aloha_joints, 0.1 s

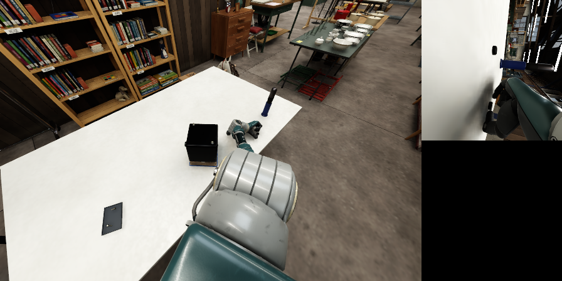R joints -4 31 51 53 -43 -67 32, 65 -755 3, -79 -11 -61, 9 -99 7, 17, tips 16 25 106, 17 69 108, 6 44 74, -10 41 66, -21 39 59. Torso joints 760. Base. Head -64 52. Camera 84 -73 714, 27 -55 -79, -90 -44 0
[-0.078, 0.549, 0.887, 0.931, -0.757, -1.161, 0.555, 0.18, 0.016, 0.025, 0.106, 0.017, 0.069, 0.108, 0.006, 0.044, 0.074, -0.010, 0.041, 0.066, -0.021, 0.039, 0.059, 0.760, 0.000, 0.000, 0.000, -1.114, 0.909]

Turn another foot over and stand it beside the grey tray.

[-0.075, 0.552, 0.886, 0.919, -0.758, -1.155, 0.561, 0.18, 0.017, 0.025, 0.106, 0.017, 0.068, 0.108, 0.006, 0.044, 0.074, -0.010, 0.041, 0.066, -0.021, 0.039, 0.059, 0.760, 0.000, 0.000, 0.000, -1.114, 0.909]
